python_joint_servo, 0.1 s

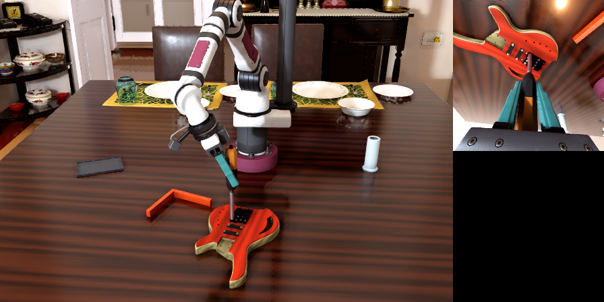R joints 20 36 91 1 81 -155, 397 -46 910, -8 43 -90, -98 -18 1, 27. Camera 1430 4 1467, -90 -6 -42, -6 100 -1
arm.servo_j([0.344, 0.633, 1.590, 0.013, 1.409, -2.702])
arm.gripper.move(0.027)

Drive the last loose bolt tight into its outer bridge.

arm.servo_j([0.346, 0.642, 1.591, 0.020, 1.401, -2.707])
arm.gripper.move(0.017)
